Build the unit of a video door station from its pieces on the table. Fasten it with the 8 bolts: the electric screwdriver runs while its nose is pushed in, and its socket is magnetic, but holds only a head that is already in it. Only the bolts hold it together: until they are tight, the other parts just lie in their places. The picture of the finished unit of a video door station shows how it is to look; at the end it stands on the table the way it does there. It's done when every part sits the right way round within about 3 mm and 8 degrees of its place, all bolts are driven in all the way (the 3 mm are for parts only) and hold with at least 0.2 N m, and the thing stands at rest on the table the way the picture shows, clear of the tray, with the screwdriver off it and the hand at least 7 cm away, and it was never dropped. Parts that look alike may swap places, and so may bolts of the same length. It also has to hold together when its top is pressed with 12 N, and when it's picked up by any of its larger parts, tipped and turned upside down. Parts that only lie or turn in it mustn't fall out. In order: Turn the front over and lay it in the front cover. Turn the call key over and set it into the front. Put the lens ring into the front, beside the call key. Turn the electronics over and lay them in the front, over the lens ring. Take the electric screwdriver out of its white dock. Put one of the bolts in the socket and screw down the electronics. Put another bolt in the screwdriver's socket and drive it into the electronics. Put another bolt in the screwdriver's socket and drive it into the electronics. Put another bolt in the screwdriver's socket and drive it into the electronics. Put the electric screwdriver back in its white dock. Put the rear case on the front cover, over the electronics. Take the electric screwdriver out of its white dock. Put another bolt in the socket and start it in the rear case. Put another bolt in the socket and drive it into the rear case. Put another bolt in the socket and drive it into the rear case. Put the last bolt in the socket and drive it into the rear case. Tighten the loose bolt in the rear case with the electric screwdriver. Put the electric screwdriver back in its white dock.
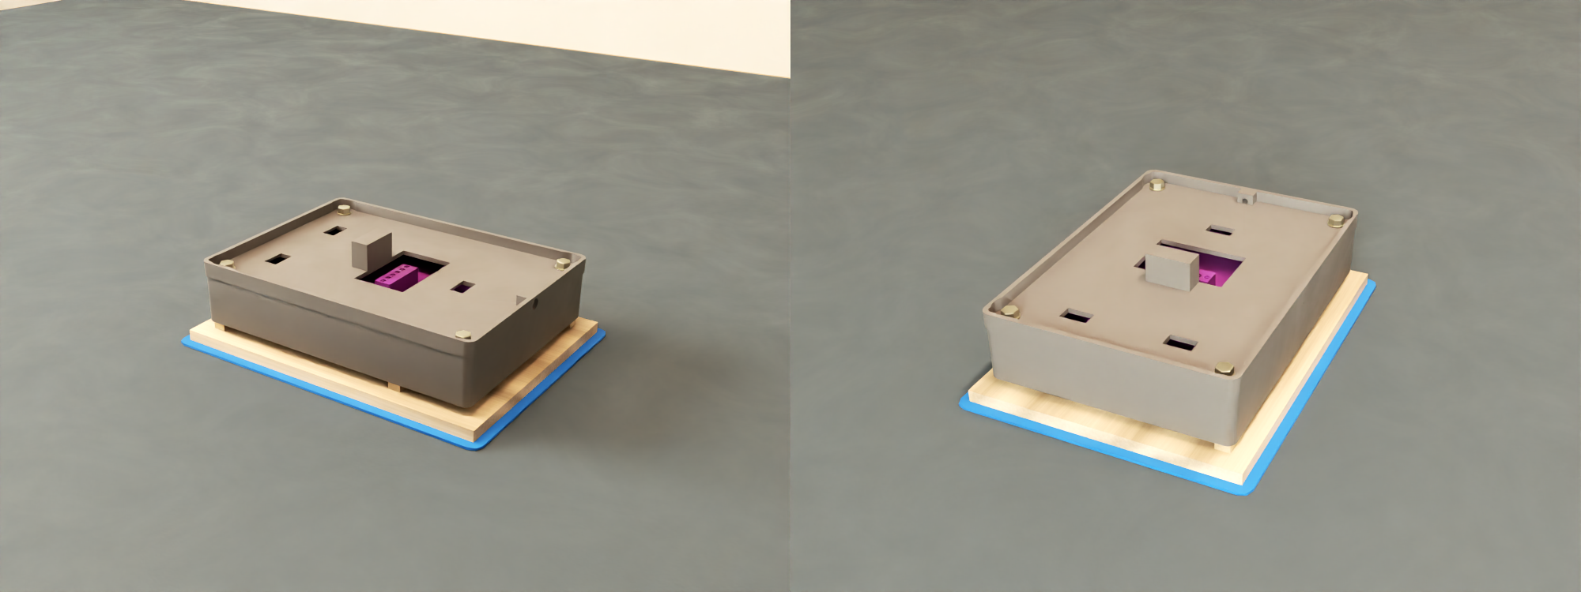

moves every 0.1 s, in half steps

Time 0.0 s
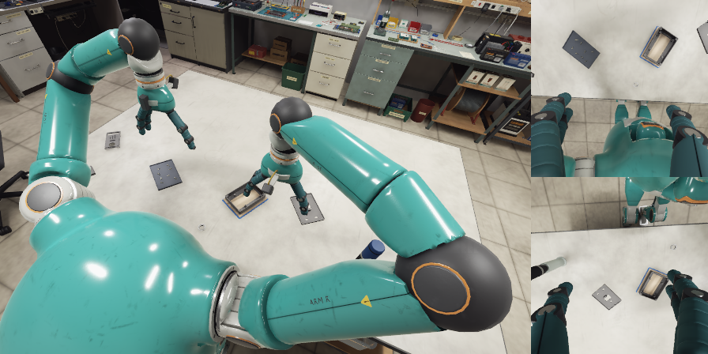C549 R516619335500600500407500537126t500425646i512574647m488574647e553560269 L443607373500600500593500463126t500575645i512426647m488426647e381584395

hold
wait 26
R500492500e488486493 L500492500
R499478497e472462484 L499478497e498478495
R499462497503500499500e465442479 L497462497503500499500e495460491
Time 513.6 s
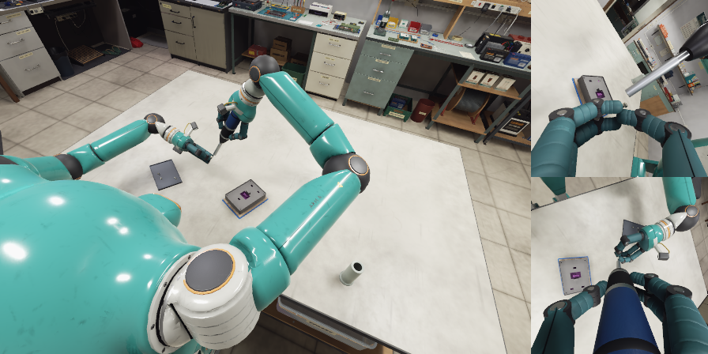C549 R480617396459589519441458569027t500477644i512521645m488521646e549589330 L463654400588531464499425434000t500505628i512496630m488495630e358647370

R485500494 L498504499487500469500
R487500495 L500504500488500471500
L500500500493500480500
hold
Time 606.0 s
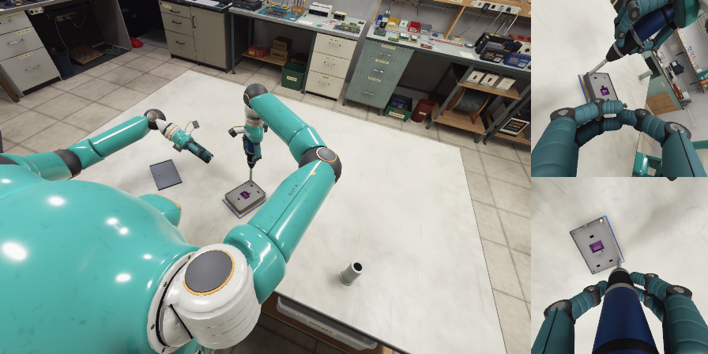C549 R500649405499600502461497592027t500477645i512521646m488521646e538594339 L463654400584543466508428431000t500505628i512496630m488497630e357643374

R500508500
hold
hold
R500506500
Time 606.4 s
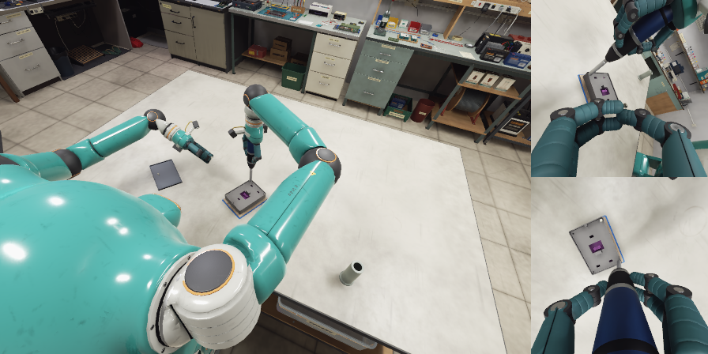C549 R500650405499600502461497592027t500477645i512521646m488521646e538594339 L463654400584543466508428431000t500505628i512496630m488497630e357643374

L500500500
hold
Re498518499
R500506500
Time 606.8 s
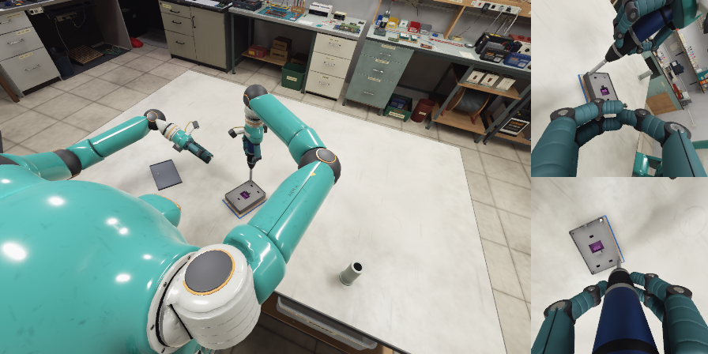C549 R500650405499600502461497592027t500477645i512521646m488521646e538596339 L463654400584543466508428431000t500505628i512496630m488497630e357643373

R500508500
hold
hold
hold
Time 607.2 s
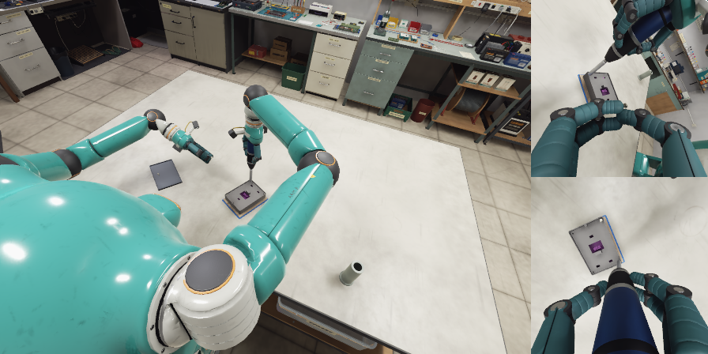C549 R500650405499600502461497592027t500477645i512521646m488521646e538596339 L463654400584543466508428431000t500505628i512496630m488497630e357643373

R500506500
R500508500
hold
hold
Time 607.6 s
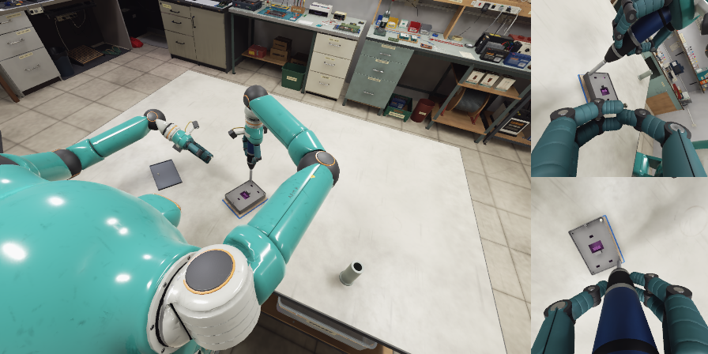C549 R500650405499600502461497592027t500477645i512521646m488521646e538597339 L463654400584543466508428431000t500505628i512496630m488497630e357643373

hold
hold
hold
R500508500
